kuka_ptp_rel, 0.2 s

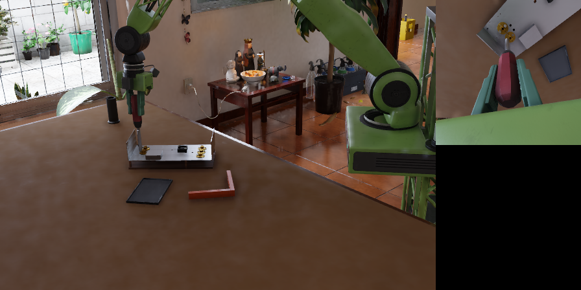R joints -4 40 105 8 34 -74, 846 68 165, 3 8 -100, -94 33 0, 28. Torso joints 632. Base. Camera 256 1571 725, 20 -90 -39, -98 -19 -4

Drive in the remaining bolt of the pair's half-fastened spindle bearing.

PTP_REL {A1 -0.02, A2 0.08, A3 0.07, A4 0.05, A5 -0.14, A6 -0.04}
GRIP(0.0)
